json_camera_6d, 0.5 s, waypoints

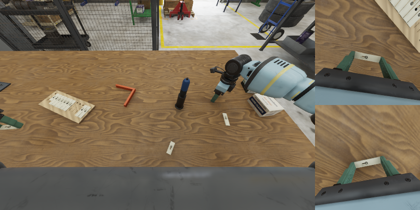R 343 -54 616, 3 55 83, 64 -65 41, 72. L -604 84 423, 1 57 82, 100 -7 4, 72. Base. Head 0 55. Camera 1248, 0 -57 -82
{"right": {"position": [0.343, -0.054, 0.616], "rotation": [-0.771, -0.521, 0.367, 0.637, -0.652, 0.411], "gripper": 0.072}, "left": {"position": [-0.604, 0.084, 0.423], "rotation": [-0.076, -0.820, 0.567, 0.997, -0.067, 0.037], "gripper": 0.072}, "base": [0.000, 0.000, 0.000], "head": [-0.001, 0.959]}

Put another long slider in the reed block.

{"right": {"position": [0.343, -0.048, 0.545], "rotation": [-0.769, -0.523, 0.367, 0.638, -0.655, 0.405], "gripper": 0.068}, "left": {"position": [-0.544, 0.035, 0.458], "rotation": [0.678, -0.606, 0.417, 0.735, 0.550, -0.396], "gripper": 0.068}, "base": [0.000, 0.000, 0.000], "head": [-0.002, 0.959]}
